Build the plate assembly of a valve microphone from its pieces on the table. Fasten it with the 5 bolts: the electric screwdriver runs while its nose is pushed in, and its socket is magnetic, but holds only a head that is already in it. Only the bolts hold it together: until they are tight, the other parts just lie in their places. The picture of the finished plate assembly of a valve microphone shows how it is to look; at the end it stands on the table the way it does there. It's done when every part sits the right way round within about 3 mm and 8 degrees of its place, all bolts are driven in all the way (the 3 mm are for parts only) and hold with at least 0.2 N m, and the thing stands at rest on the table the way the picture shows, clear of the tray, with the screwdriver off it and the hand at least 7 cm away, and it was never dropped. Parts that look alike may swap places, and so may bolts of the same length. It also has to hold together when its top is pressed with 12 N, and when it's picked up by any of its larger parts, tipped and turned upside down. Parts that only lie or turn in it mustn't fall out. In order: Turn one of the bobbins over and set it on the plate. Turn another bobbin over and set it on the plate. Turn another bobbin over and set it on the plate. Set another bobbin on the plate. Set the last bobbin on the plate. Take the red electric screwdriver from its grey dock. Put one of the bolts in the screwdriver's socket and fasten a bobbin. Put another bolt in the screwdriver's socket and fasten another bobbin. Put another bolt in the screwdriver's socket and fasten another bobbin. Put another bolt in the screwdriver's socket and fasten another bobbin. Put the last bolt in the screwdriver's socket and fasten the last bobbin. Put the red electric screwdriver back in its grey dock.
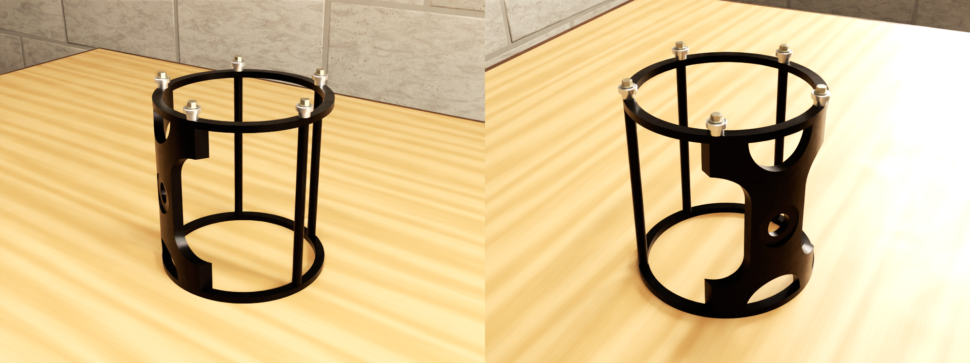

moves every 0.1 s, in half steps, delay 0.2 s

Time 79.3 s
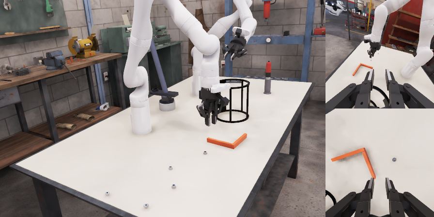C519 R544614525500600500415499447026e491477544 L576558600448530420416468543026e632501734

R484522477500506500500 L472492484498494533500
R485522474500506500500 L474494483500494532500
R484524477500506500500 L471494482499494531500
R489526476500506500500 L470496480499496531500
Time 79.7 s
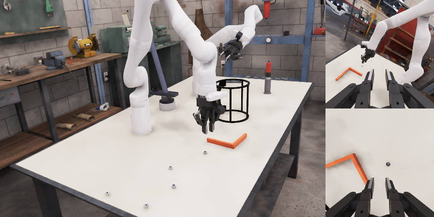C519 R540619520499600499413499451026e492479540 L570556596445517418424448540026e648525730

R487528477500506500500 L469494479498498529500
R489530476499506498500 L472494475498496529500e524678426
R490534483 L474496471499496522500
R495536491500502500500 L477496467499498514500
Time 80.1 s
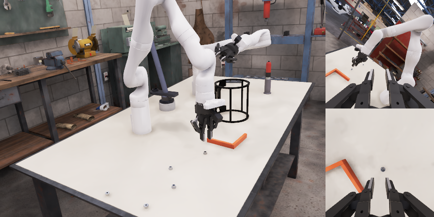C519 R538625515499600499411499455026e494482535 L564556592445505417436433539026e658562718

R496530498 L481498474
R499518498 L489500485
R500508500 L496498493
hold
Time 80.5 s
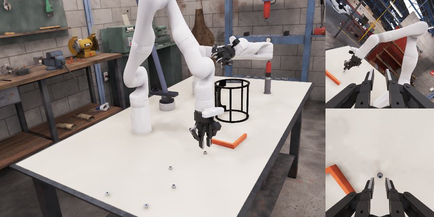C519 R537631513499600500410499456026e497485531 L560555586445501416440430538026e657573707

R500500500
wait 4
L500504500
hold
hold
hold
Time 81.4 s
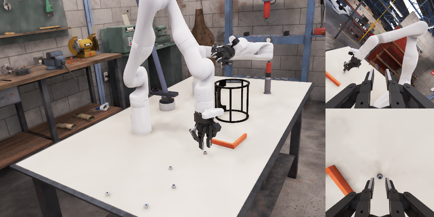C519 R537631513499600499410499456026e497485531 L560555586446501416439430538026e657573707

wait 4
R500502500500500500503
R500506500500500500503
R498514501500500500496
R499518503
R499522503
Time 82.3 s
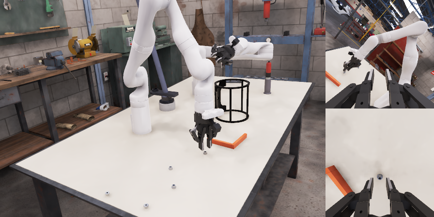C519 R537633513500600499410499456029e497486530 L560555586446501416439430538026e657573707

R500518500
R499512498
R502506499
R502504499
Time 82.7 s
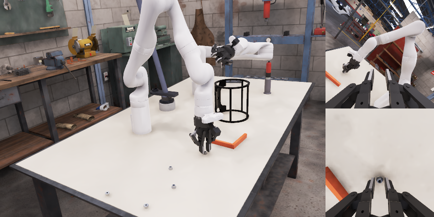C519 R537637513500600499410499456023e500488529 L560555586446501416439430538026e657573707

R500502500
hold
R500500500500500500477
hold
hold
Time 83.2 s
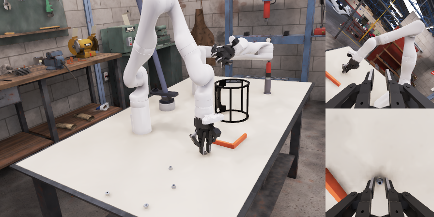C519 R537637513500600499410499456023e500488528 L560555586446501416439430538026e657573707

hold
hold
hold
hold
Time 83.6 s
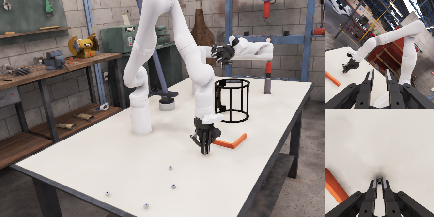C519 R537637513500600499410499456010e500488528 L560555586446501416439430538026e657573707

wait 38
R500496500
R498488501
R500472504502500499500
R505456513509502495500e461478509
R510440525519504489500
R514432540529506483500
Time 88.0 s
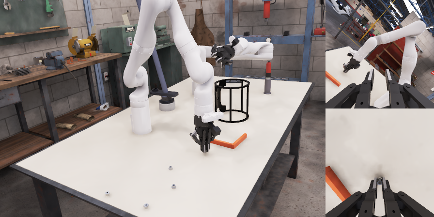C519 R537633514500600500410501456010e496485530 L560555586446501416439430538026e657573707

R517424553538506478500
R520420562543506475500
R519416565547508473500
R518418568549508474500e406522457
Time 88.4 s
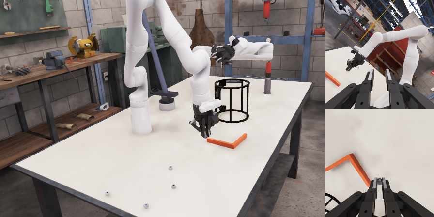C519 R540618523513597521410521462010e477482528 L560555586446501416439430538026e657573707

R517418566549506474500e396540440
R517418569548506475500e390558430
R516416567548506475500e390574425
R514414564550504475500e398590423
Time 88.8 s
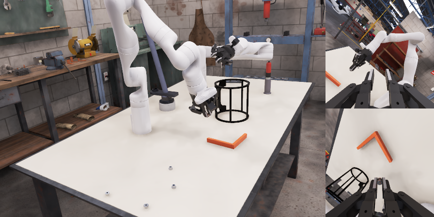C519 R543600538531581549414547478010e456488518 L560555586446501416439430538026e657573707

R513414562550504475500e416590431
R515414563549504476500
R516414564549504476500e442598439
R515414563549504476500
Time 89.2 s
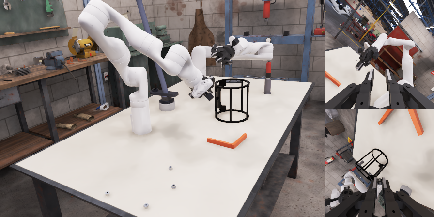C519 R546581551545554571424564500010e439503506 L560555586446501416439430538026e657573707

R514416561547502477500
R516420560545500478500
R518434554538500482500e496612445
R516454548528502488500e504600454
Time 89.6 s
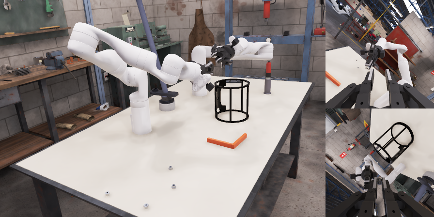C519 R550563564553520583434572524010e433523494 L560555586446501416439430538026e657573707

R514472536517502493500
R510488525
R506496515
hold
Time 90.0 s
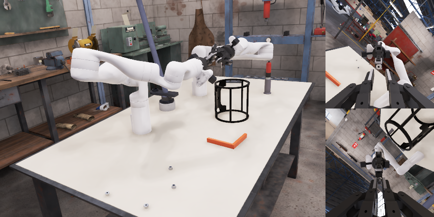C519 R553555573554502584440571537010e434537488 L560555586446501416439430538026e657573707

hold
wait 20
L500502500501500502503
L497500495501500502503
L491500489501500502497
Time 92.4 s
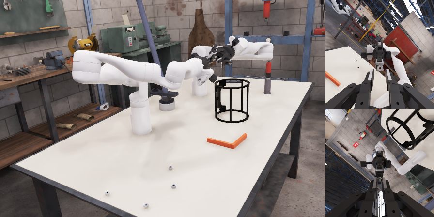C519 R554554575554502584440571537010e435537488 L560555586446501416439430538026e657573707

L484500484e493524467
L483500482
L488504484
L496508489
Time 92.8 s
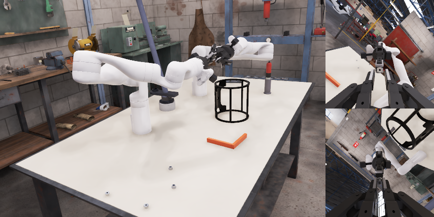C519 R554554575554502584440571537010e435537488 L558554583446502416438431538023e656573701

L500510493
hold
hold
hold
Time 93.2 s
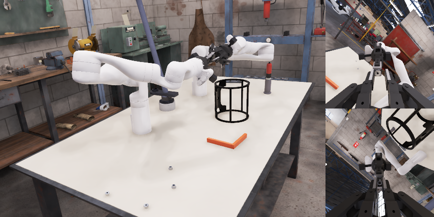C519 R553554574554501584440571537010e435537488 L556554582446502416438432538023e656573699

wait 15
L501510497
L500510496
hold
hold
L501510497501500509484
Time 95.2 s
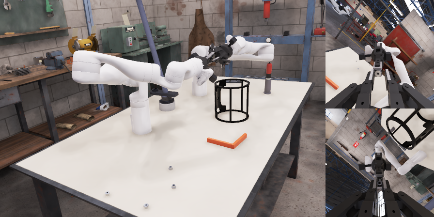C519 R553554574554501584440571537010e435537488 L556554581446502416438432538023e656573698

hold
L503502501500500500500
R502502499
R502502499
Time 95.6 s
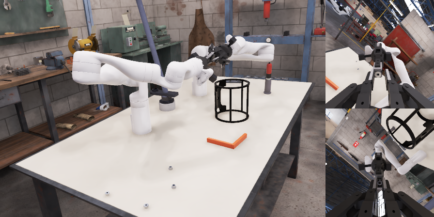C519 R553554575554501584440571537010e435537488 L556554581447503415437432538016e656573698

hold
hold
L496498500
hold
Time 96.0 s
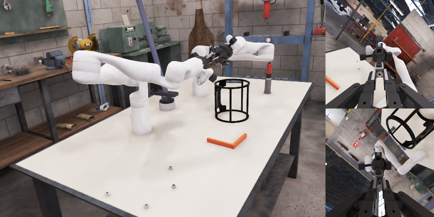C519 R553554575554501584440571537010e435537488 L556554581447503415437433538015e656573698

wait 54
R502502499500500500514
R502502499500500500512
hold
hold
hold
R497500495
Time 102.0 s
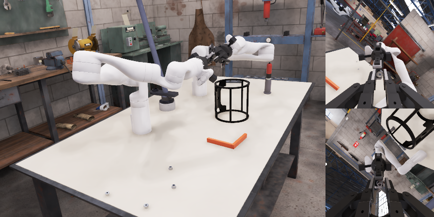C519 R553554575554501584440571537023e435537488 L556553581446502416437432538015e656573698

R491502489
R483504475498500501500
R476508463495500503500
R472520447489500509500
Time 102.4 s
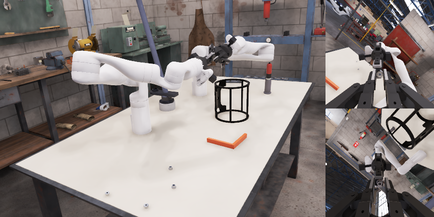C519 R552555573554501584440571537022e432537489 L556553581446502416437432538015e655573698

R467532443485500513504
R464546438479500519500
R461556437474500522500
R461558437470500524500e496422546
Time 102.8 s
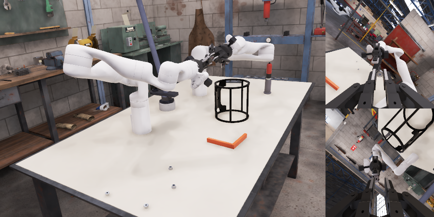C519 R545560562554512583435569532027e425527495 L556553581446502416437432538015e655573698

R460556438471500526500
R459554436471500526500
R460556435470500524500 L502502499501500502500
R461556437468500525500
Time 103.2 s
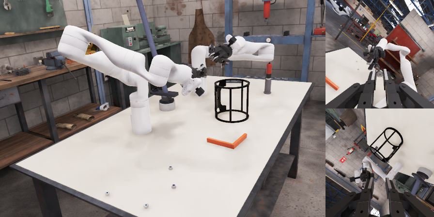C519 R537572548550538578424562519026e423513504 L556553581446502416437432538015e655573698

R460556435468502525500
R460556435470502524500
R459556433470504524500
R462556434470504524500
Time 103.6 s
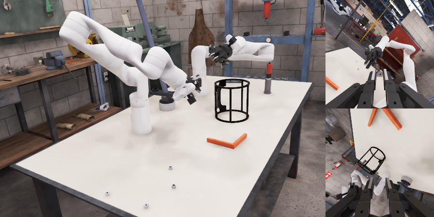C519 R528584534542562566414551508026e426504511 L556553581446502416437432538015e656573698

R463558431468504525500
R462556434468502525500
R462554434469502522500
R460554435469504522500
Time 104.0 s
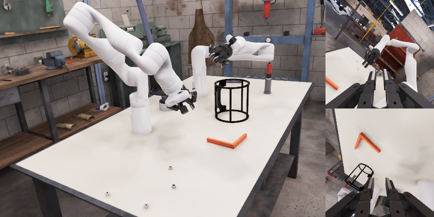C519 R520597520532581550407536501026e432497515 L556553581446502416437432538015e656573698

R459554436469506522500
R459552436467506523500
R457552437467504523500
R459550436468504521500
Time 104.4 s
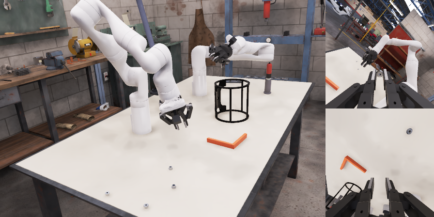C519 R511609506519594530402520498026e439492518 L556553581446502416437432538015e656573698

R461552437470504520500
R471552445473504518500
R479550459478502515500
R487546473486502508500
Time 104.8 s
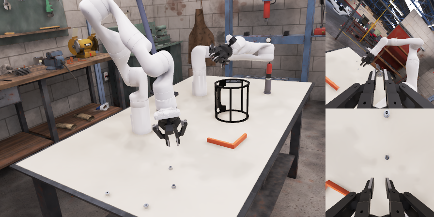C519 R503620492505600508400505498026e448489518 L556553581446502416437432538015e656573698

R493540488493502504500
R496530498497500502500
R501518502
R501510502
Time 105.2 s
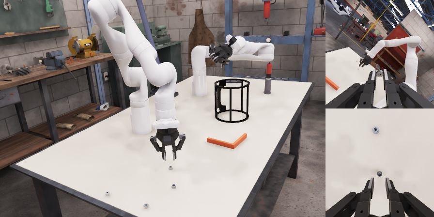C519 R500629487499600501400499500026e453491514 L556553581446502416437432538015e656573698

hold
hold
hold
hold
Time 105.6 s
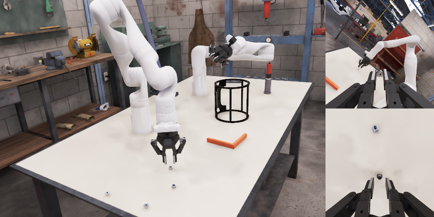C519 R500631487499600500400499499026e454492514 L556553581446502416437432538015e656573698

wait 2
Le501484506
Le503470510
Le502468511
Le501468509
Le501472509
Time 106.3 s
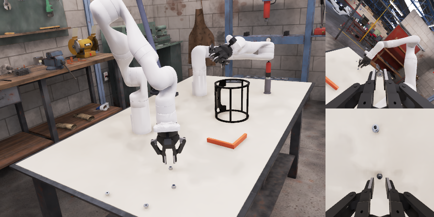C519 R500631487499600500400499499026e454492514 L556553581446502416438432538015e656568699

Le500472507
Le500474507
Le500476507
Le499478505
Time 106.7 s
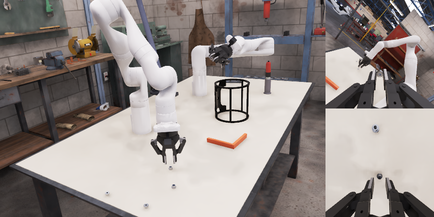C519 R500631487499600500400499499026e454492514 L556554581446502416438432538015e656563701

Le499478505
Le499480505
Le499482505
Le498482504
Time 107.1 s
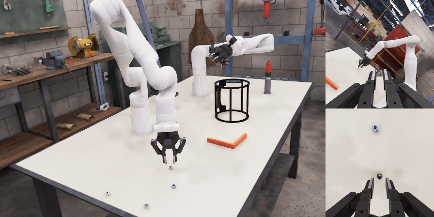C519 R500631487499600500400499499026e454492514 L556554581446502416437432538015e656558702

Le498482504
Le498482504
Le498482504
Le498482504
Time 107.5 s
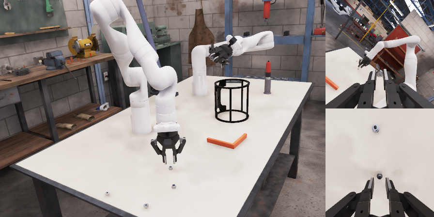C519 R500631487499600500400499499026e454492514 L556554581446502416437432538015e655554702

hold
Le498484504
Le498480504
Le498482504
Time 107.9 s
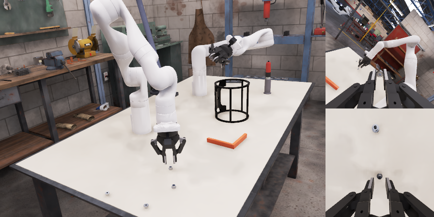C519 R500631487499600500400499499026e454492514 L556554581446502416438432538015e655551703

Le497484502
hold
Le497484502
Le495480503
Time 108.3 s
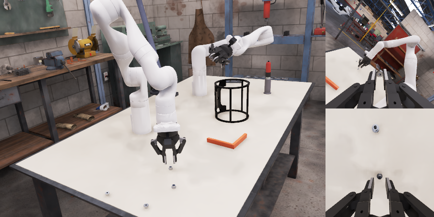C519 R500631487499600500400499499026e454492514 L556554581446502416437432538015e654547703

Le497482502
Le497484502
Le497482502
Le495482503
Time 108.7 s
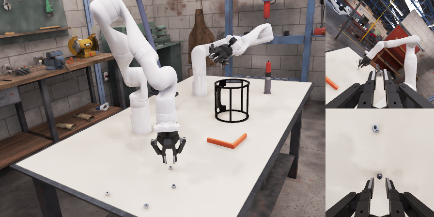C519 R500631487499600500400499499026e454492514 L556554581446502416437432538015e653544704

Le495482503
Le494482501
Le494482501
Le494480501
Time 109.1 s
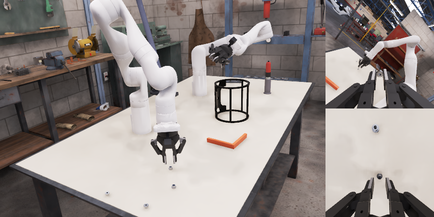C519 R500631487499600500400499499026e454492514 L556554581446502416437432538015e652540704

Le494478501
Le492478502
Le491476501
Le491476501
